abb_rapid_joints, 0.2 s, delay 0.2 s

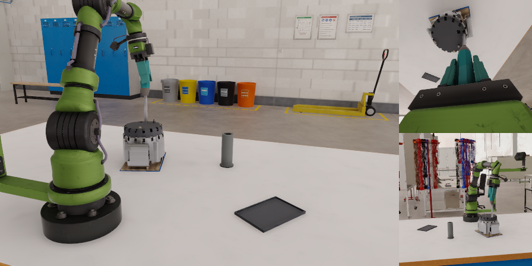R joints -17 25 -2 69 -44 106 55, 459 78 284, 5 -20 -98, 96 29 -1, 36. Camera -504 -452 383, 91 31 -26, 33 -94 1
MoveAbsJ [-16.7,24.5,-2.4,68.7,-44.1,105.6,54.6], vmax, fine, tool0;
g_MoveTo 35.9;

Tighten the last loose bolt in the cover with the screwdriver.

MoveAbsJ [-16.7,24.9,-2.5,68.6,-44.1,105.7,54.5], vmax, fine, tool0;
g_MoveTo 0.3;
